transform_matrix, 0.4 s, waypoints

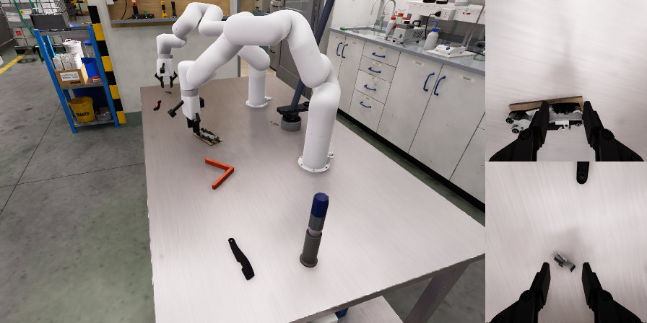R 537 -684 59, 8 27 -96, 97 -26 0, 45. L 478 -43 65, 0 0 -100, 27 -96 0, 47. Camera 621 1123 645, -26 -79 -56, -95 31 0
right matrix: 0.249 0.965 0.076 0.537 0.928 -0.261 0.266 -0.684 0.277 0.004 -0.961 0.059; gripper: 0.045
left matrix: 0.964 0.266 0.005 0.478 0.266 -0.964 -0.003 -0.043 0.004 0.004 -1.000 0.065; gripper: 0.047

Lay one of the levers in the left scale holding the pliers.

right matrix: 0.249 0.965 0.076 0.538 0.928 -0.260 0.266 -0.684 0.277 0.004 -0.961 0.059
left matrix: 0.964 0.266 0.005 0.477 0.266 -0.964 -0.003 -0.044 0.004 0.004 -1.000 0.057; gripper: 0.036
